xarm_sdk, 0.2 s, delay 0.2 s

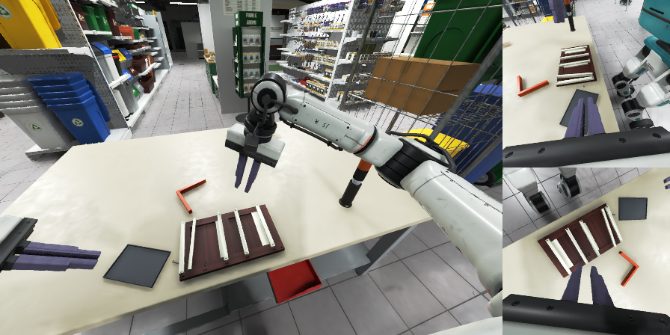R 496 -98 195, 11 20 -97, 60 77 23, 20. L 422 282 126, 0 -74 -67, -100 0 0, 8. Base. Head -16 38. Camera 153 -24 531, 76 -22 -61, -27 -96 0
right.set_servo_cartesian([496.2, -97.9, 194.5, 167.0, -1.7, 142.4])
right.set_gripper_position(135)
left.set_servo_cartesian([421.7, 282.1, 126.4, -179.8, -48.0, -90.0])
left.set_gripper_position(54)
base.move(0.0, 0.0, 0.0)
head.move(-15.9, 37.9)

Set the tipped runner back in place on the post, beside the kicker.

right.set_servo_cartesian([505.0, -19.9, 138.1, 172.5, 1.0, 156.5])
left.set_servo_cartesian([421.7, 282.1, 126.6, -179.8, -48.1, -90.0])
left.set_gripper_position(60)
base.move(0.0, -0.1, 0.0)
head.move(-15.8, 37.9)
